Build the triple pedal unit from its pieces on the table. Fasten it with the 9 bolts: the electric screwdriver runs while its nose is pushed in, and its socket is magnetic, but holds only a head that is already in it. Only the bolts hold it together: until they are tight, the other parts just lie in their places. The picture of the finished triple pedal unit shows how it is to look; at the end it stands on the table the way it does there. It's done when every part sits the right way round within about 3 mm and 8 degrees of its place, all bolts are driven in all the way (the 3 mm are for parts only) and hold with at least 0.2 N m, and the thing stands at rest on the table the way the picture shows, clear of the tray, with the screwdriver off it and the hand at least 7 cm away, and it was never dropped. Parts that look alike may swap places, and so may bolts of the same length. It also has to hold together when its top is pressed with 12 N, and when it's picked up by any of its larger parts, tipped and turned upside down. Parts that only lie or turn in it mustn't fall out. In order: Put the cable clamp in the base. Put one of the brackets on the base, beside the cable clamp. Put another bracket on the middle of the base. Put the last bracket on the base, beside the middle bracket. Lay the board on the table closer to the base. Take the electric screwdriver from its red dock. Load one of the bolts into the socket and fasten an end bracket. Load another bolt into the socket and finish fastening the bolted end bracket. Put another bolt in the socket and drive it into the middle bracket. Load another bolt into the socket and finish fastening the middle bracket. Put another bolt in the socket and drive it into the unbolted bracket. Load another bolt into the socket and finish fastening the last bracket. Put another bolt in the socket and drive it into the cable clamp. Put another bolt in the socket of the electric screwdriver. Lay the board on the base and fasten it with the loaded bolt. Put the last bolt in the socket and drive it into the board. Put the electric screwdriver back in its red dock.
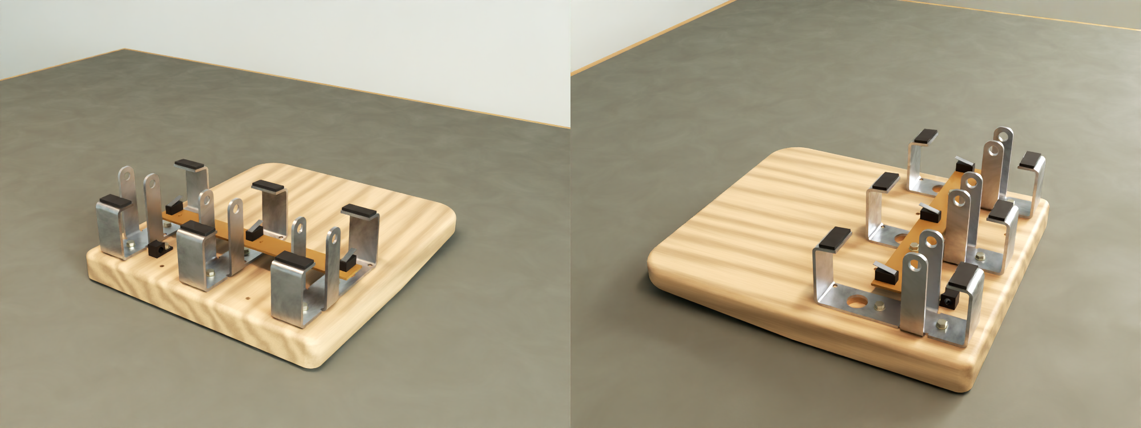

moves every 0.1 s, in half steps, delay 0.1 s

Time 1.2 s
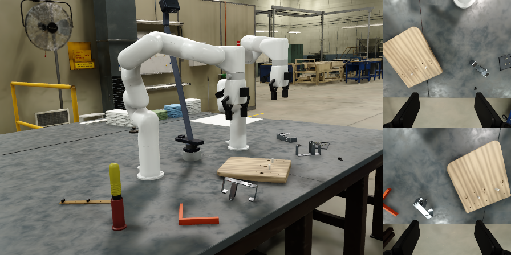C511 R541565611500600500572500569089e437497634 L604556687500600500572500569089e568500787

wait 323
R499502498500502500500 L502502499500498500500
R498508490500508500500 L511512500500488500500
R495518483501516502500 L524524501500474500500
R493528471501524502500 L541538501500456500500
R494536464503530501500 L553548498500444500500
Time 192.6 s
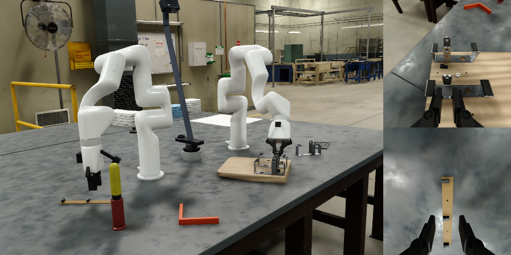C511 R399619573500600500493500400042e430497652 L592613644475570433406500535018e567498743

hold
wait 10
L500502500
hold
hold
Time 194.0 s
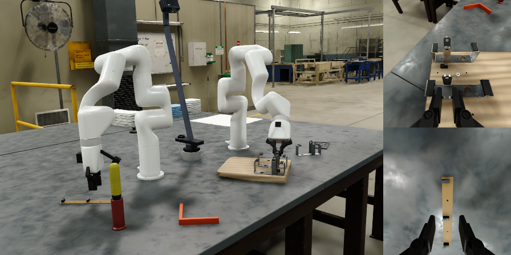C511 R399619573500600500493500400042e430497652 L592613644475570433406500535018e567498743

L500502500500500500500
hold
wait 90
L500502500500500500515
L500502500500500500507
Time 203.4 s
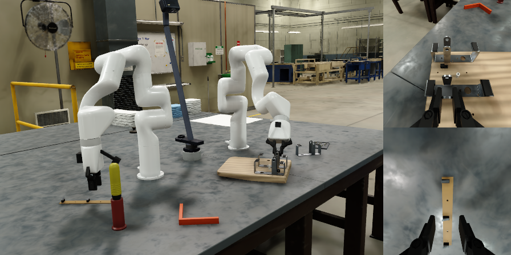C511 R399619573500600500493500400042e430497652 L592613644475570433406500535018e567498743

hold
hold
L501494502
L504484511
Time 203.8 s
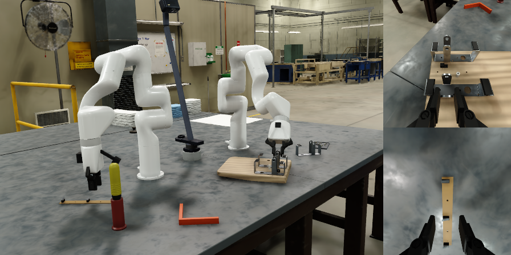C511 R399619573500600500493500400042e430497652 L592614644475570433406500535025e567498743

L509472522
L513462527
L510450526
L511432522503498501500
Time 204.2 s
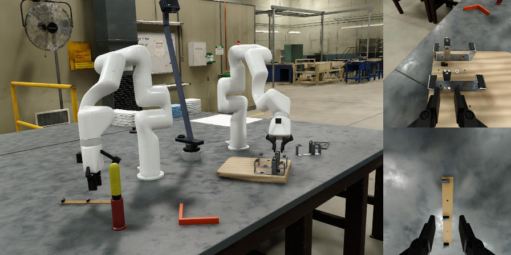C511 R399619573501600500493500400042e430497652 L594608648475570433406500535025e567497750

L519426520507490506500
L539452523517476515500
L557488529526466522500
L566504532527458526500
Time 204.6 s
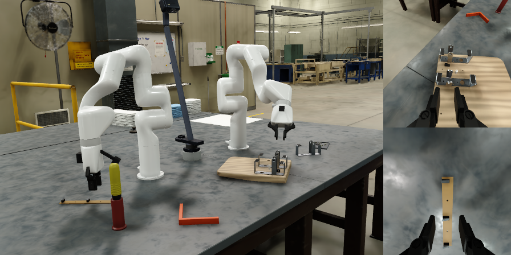C511 R399619573501600500493500400042e430497652 L598596653477573435404494526025e566496764

L565510532527456524500
L562516537529456523500
L563514539528456521500
L563516544527454519500
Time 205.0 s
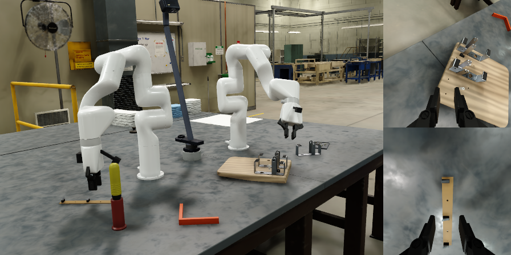C511 R399619573500600500493500400042e430497653 L612597660482581444404474493025e566496763

L557518546526452517512
L558516548527452515500
L558514554527452515527
L555514558525452514500
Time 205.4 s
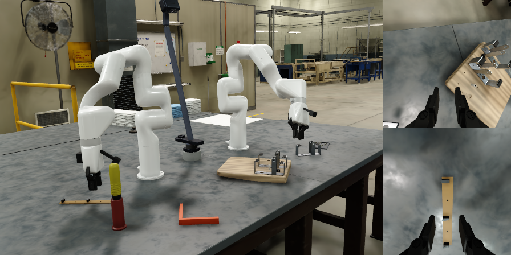C511 R399619573500600500493500400042e430497653 L625601670488589456417467455033e567496761

L553516558526450511500
L555516562526448511500
L554516565525448509500
L553514569525448507500
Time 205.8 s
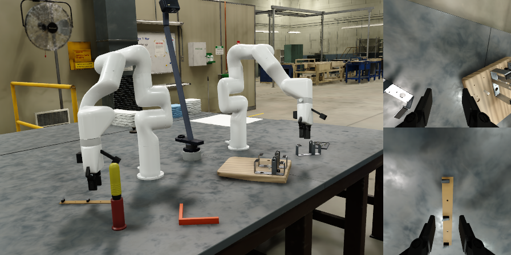C511 R399619573500600500493500400042e430497652 L636604683493595470442472423052e569496759

L551510568526450505500
L549510573525450503500
L545510575522450502500
L544508573521452498500
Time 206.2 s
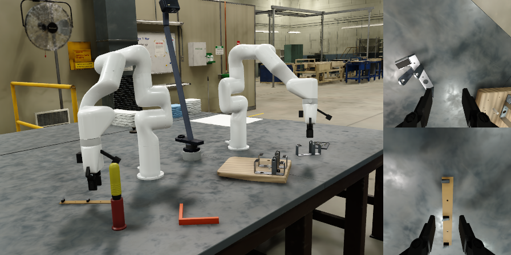C511 R399619573500600500493500400042e430497652 L647607698497599485476485404052e571496757

L537504561518458497500
L525502546514468499500
L517502532511480500500
L507500512506492500500
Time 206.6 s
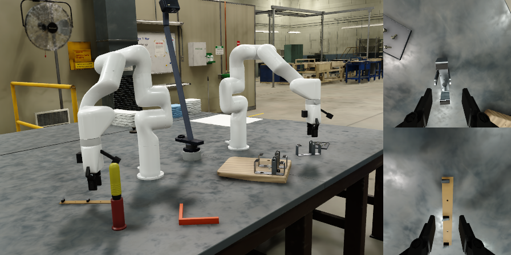C511 R399619573500600500493500400042e430497652 L655608711500600498507498400052e573497757

hold
L500500500500500500500
hold
hold
hold
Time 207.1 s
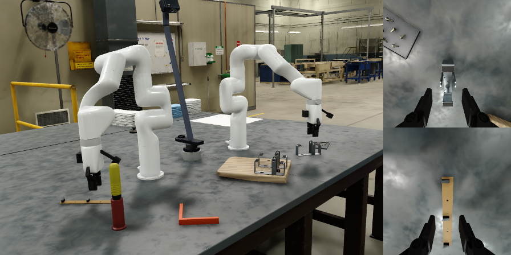C511 R399619573500600500493500400042e430497652 L656608713500600500511500401052e573497756

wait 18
L500504500
L497512499
L496524500
L497532497
L497534499
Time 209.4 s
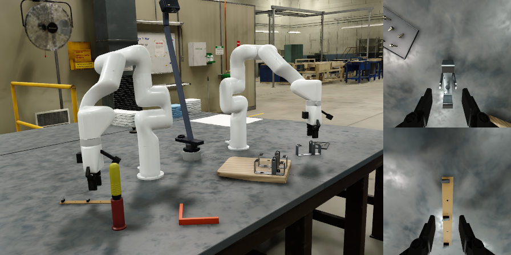C511 R399619573500600500493500400042e430497652 L655611713500600500511500401052e574497755

L497534499
L498530501
L498530501
L498526501
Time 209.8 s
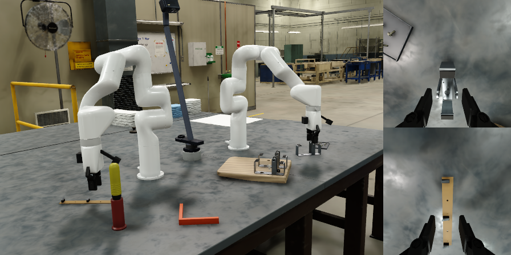C511 R399619573500600500493500400042e430497652 L655618712500600500511500401052e577498752

L500520500
L502512499
hold
hold
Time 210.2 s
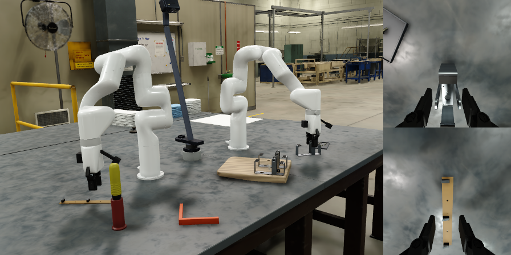C511 R399619573500600500493500400042e430497652 L655622713500600500511500401052e579499749

L500500500499500498460
L500500500500500500460
L500500500500500500460
L500500500500500500460
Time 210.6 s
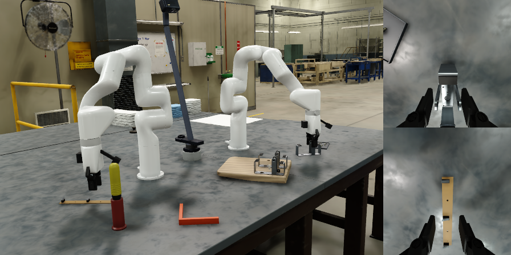C511 R399619573500600500493500400042e430497652 L655622713500600500511500401045e579499749

L498500501500500500464
hold
hold
hold
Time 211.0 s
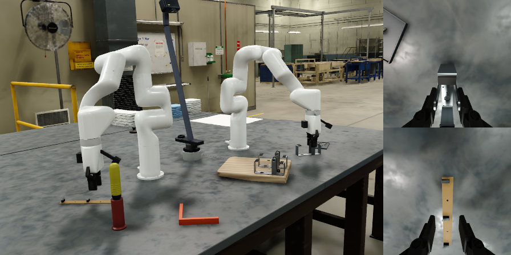C511 R399619573500600500493500400042e430497652 L655622712501600500511500401036e579499750

hold
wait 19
L500486500
L499468498
L493446488499502498500
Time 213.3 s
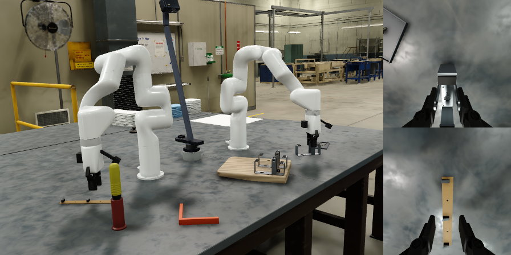C511 R399619573500600500493500400042e430497652 L654622713500600500511500401035e578498750

L479440474500506500500
L456456455500512500500
L439478440501516502500
L428490432501518502500
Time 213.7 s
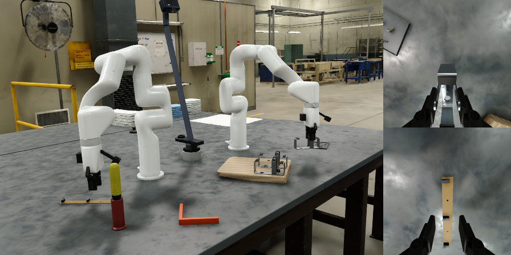C511 R399619573501600500493500400042e430497652 L650611708501600500507500400035e572497756

L429490436500516500500
L425490435500516500500
L424492434500518500500
L429490436498516501500
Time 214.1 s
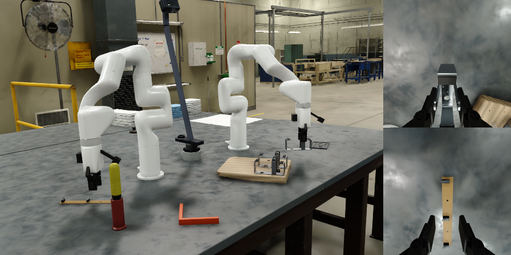C511 R399619573500600500493500400042e430497653 L634609693501600500494500400035e568496758

L424490434498518501500
L429490436500516500500
L429492436500516500500
L430494433500516500500
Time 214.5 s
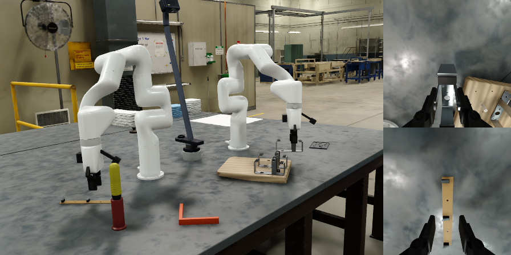C511 R399619573500600500493500400042e430497652 L619608680501600500482500402035e567496757

L428496432500518500500
L435496440501516502500
L446492446498514501500
L457492457498510501500
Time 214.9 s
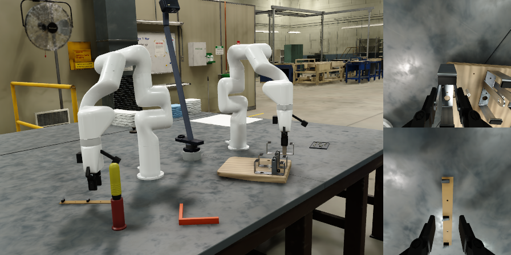C511 R399619573500600500493500400042e430497652 L605607666501600500471500404035e567496752

L472496473500506500500
L486498486
L493498494500502500500
hold
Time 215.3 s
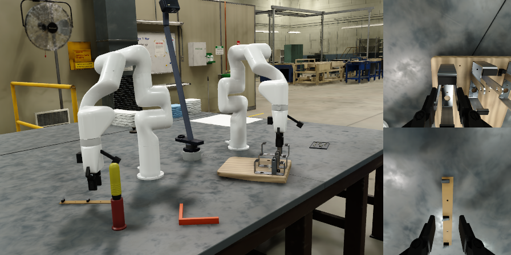C511 R399619573500600500493500400042e430497652 L598606659500600500465500406035e567497749

hold
L502498499
hold
hold
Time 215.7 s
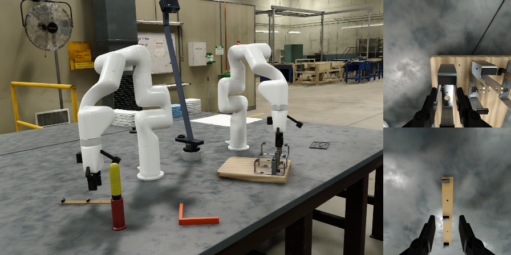C511 R399619573500600500493500400042e430497652 L598606659501600500465500406035e567497749

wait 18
L501500504
L504502509
L506506515
L507512517502500499500
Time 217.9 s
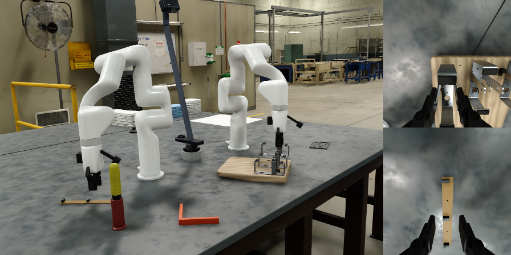C511 R399619573500600500493500400042e430497652 L598607660501600500465500406035e567497749

L505522513
L503528507
L501524504
L501518502
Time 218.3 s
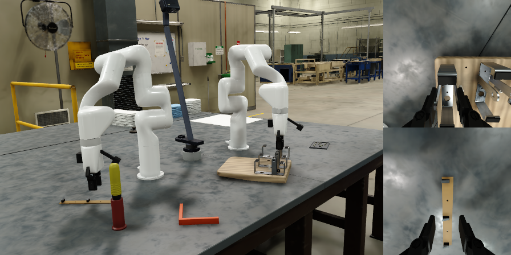C511 R399619573500600500493500400042e430497652 L599611663501600501465501406035e567497748

L500512500
L500506500
hold
hold
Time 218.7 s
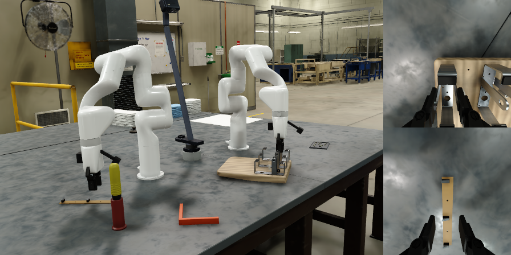C511 R399619573500600500493500400042e430497652 L599614663501600501465501406035e568497747

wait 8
L497498499
hold
hold
hold
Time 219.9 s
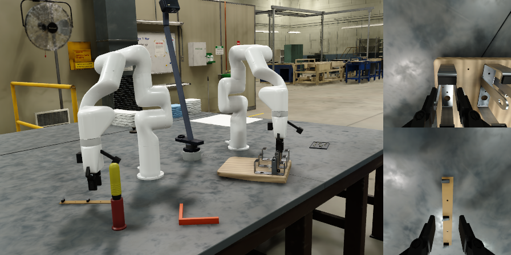C511 R399619573500600500493500400042e430497652 L599614663501600501465501406035e568497747

hold
hold
hold
L500498500
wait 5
L501500502
hold
L501502502
hold
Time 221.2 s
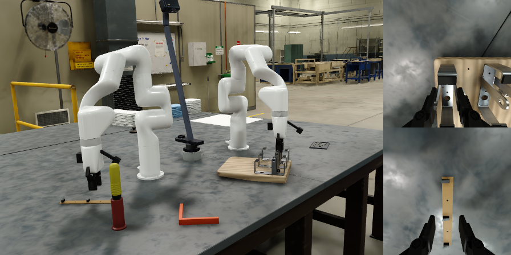C511 R399619573500600500493500400042e430497652 L599614663501600501465501406035e568497747

L500502500
hold
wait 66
L500500500500500500514
L500500500500500500510
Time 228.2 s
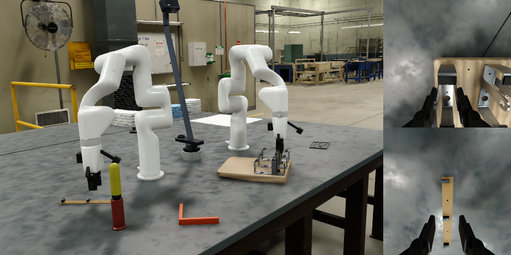C511 R399619573500600500493500400042e430497652 L599614663501600501465501406035e568497747

hold
hold
hold
hold
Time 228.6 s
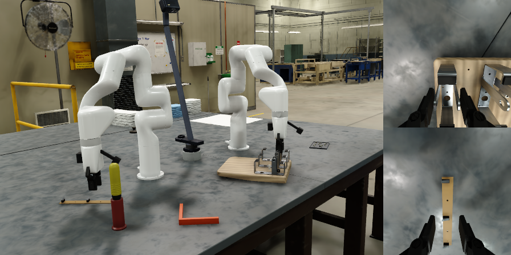C511 R399619573500600500493500400042e430497652 L599614663501600501465501406046e568497747

R500504500 L500490500
R500514500 L500474500
R503526501 L500458500
R502536499 L498452501
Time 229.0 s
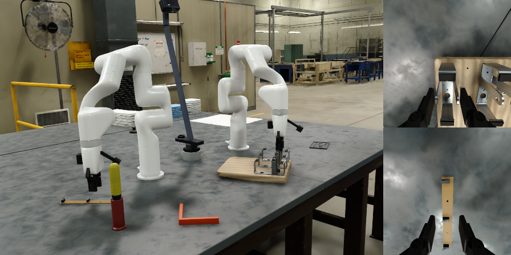C511 R399621573501600500493500400042e431497651 L599611663501600500465501406046e567497748

R500540500 L499442503
R500540500 L501424504501498502500
R500536500 L518430519500486500500
R501530497 L544468545500468500500
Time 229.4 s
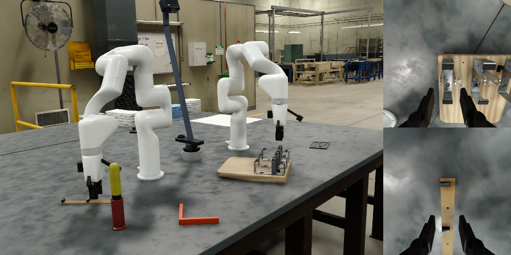C511 R399629573501600500493500400042e435496640 L599597664501600500466500406046e565496755

R497522499 L564506569503456501500
R497514499 L569522576501452502500
R498510501 L567526576500450500500
R503508501 L570530578500450500500
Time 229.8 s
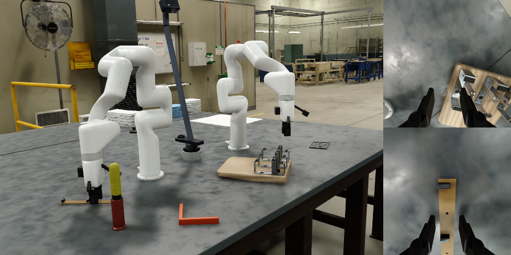C511 R399633573501600500493500400042e439497631 L612598678500600500498500400046e563496762

R502506499501500502460 L566532573500452500500e507500512
R500502500501500502460 L572532577500450500500
R499500498498500501460 L568534578500452500492
L571532579500450500500
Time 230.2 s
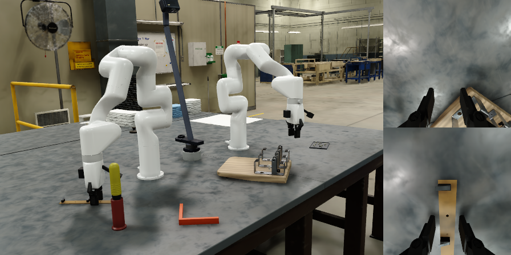C511 R399634573500600500493500400039e440498629 L627604694500600501533501406046e564496765

R502500499500500500464 L566532575500452500479
L569530576499452498500
L570532578499452498473
L571530579499450498500
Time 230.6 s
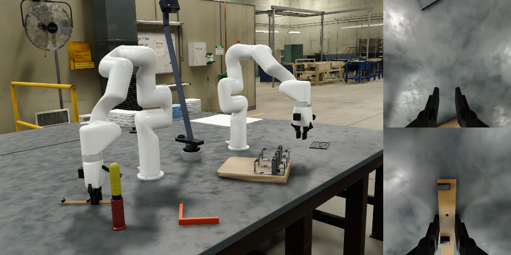C511 R399634573500600500493500400026e440498630 L641611710500600500564500423024e566496763

L570530578500450500500
L569528576500450500500
L567528570499454498500
L570532578501452497500
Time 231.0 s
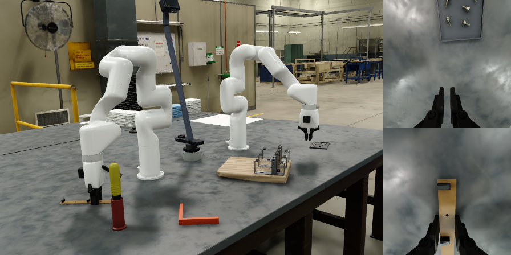C511 R399634573500600500493500400026e440498630 L655617726499600500587500451010e573497758

L566532575502452499500
L558528565499456498500
L549522553499466498500
L536518542500474500500
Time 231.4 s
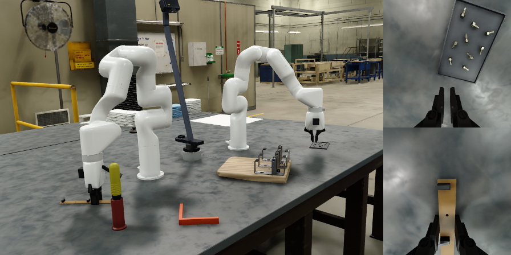C511 R399634573500600500493500400026e440498630 L669624742500600500598500483010e584500752

L522508522501484497500
L508504510
hold
hold
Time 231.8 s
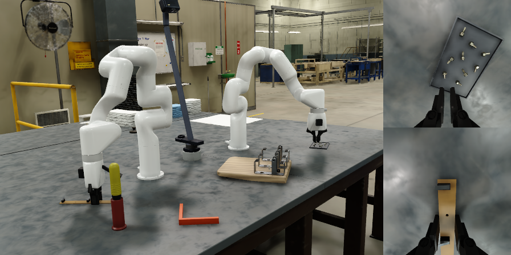C511 R399634573500600500493500400026e440498630 L673625746501600500600499492010e588501750

hold
hold
hold
L500500500
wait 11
R500494500
R500478500
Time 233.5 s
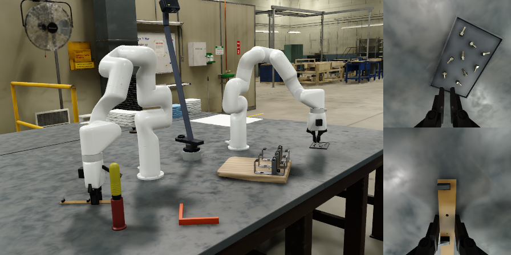C511 R399634573500600500493500400026e440498630 L673625746501600500600499492010e588501750

R507460497
R529450493499498498500
R556452488502496499500
R578470486502496499500
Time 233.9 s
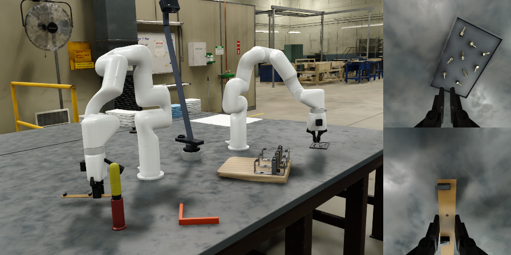C511 R403626572500600499494499400026e433496643 L673625746501600500600499492010e588501750

R597490483502494499500
R607504481502492499500
R610502478500494500500
R611502481500494500500
